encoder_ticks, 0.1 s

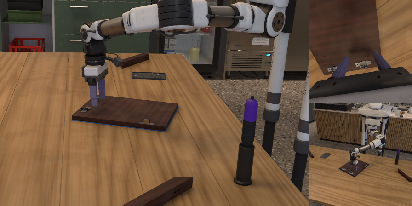R joints -34 97 107 95 80 76 -38, 746 -98 60, -9 2 -100, 34 94 -1, 71. Torso joints 633. Base. Camera 815 1541 591, -15 -94 -31, -99 14 5
1659,3153,3268,3126,2962,2911,1619,71,633,0,0,2048

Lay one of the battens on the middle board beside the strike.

1659,3153,3268,3126,2962,2911,1619,71,633,0,37,2049
